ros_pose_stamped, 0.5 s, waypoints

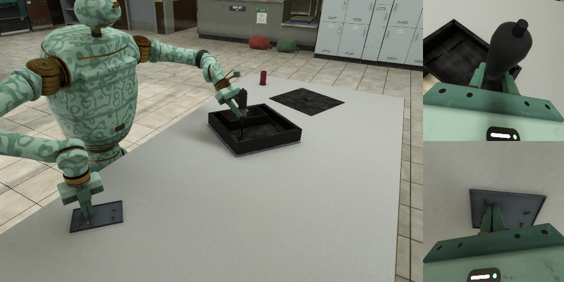R 434 -417 775, 0 0 -100, 43 90 0, 2. L 648 220 904, 74 -12 -66, -19 -98 -2, 35. Base. Camera 1088 -806 1407, -43 75 -50, 87 50 0
right_pose: {position: {x: 0.4343, y: -0.4174, z: 0.7750}, orientation: {x: 0.222, y: 0.975, z: 0.000, w: 0.001}}
right_gripper: {position: 0.0016}
left_pose: {position: {x: 0.6483, y: 0.2203, z: 0.9041}, orientation: {x: 0.908, y: -0.091, z: 0.409, w: 0.028}}
left_gripper: {position: 0.0349}
base: {forward: 0.0000, left: 0.0000, turn_left: 0.000}

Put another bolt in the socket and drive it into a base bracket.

right_pose: {position: {x: 0.4343, y: -0.4173, z: 0.7735}, orientation: {x: 0.229, y: 0.974, z: 0.001, w: -0.001}}
right_gripper: {position: 0.0000}
left_pose: {position: {x: 0.6476, y: 0.2219, z: 0.9055}, orientation: {x: 0.908, y: -0.086, z: 0.409, w: 0.030}}
left_gripper: {position: 0.0258}
base: {forward: -0.0001, left: -0.0002, turn_left: -0.001}
